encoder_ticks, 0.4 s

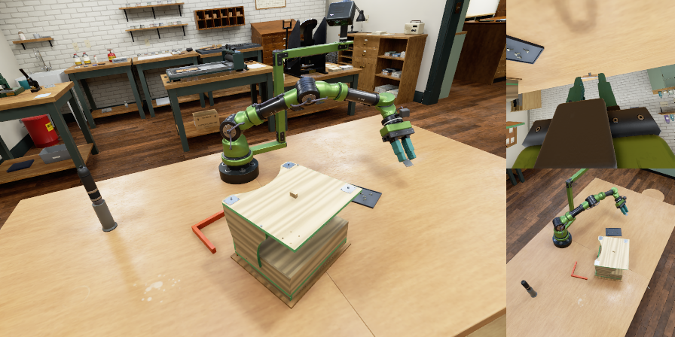R joints -53 61 35 56 -106 91 -104, 363 512 875, 70 -8 -71, 12 99 0, 28. Camera 957 -238 1350, -83 26 -50, 35 93 -9
1448,2740,2445,2688,845,3085,869,28

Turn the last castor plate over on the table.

1449,2733,2445,2695,847,3088,869,26
